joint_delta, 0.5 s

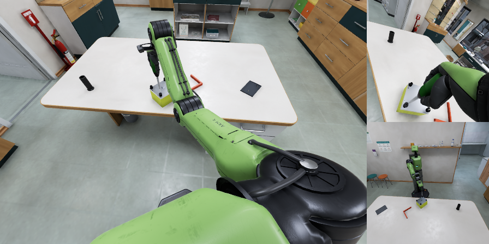R joints 58 -3 71 -92 -3, 716 -122 1035, 0 -1 -100, 100 9 0, 28, tips 15 24 124, 24 67 125, 6 67 125, -10 43 56. Torso joints 692. Base. Head -22 56. Camera 116 -27 1435, 52 -21 -83, -38 -93 0

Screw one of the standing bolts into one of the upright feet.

R504501497500500485t502532488i497483495m501485494r500500500 B500500500 E500499
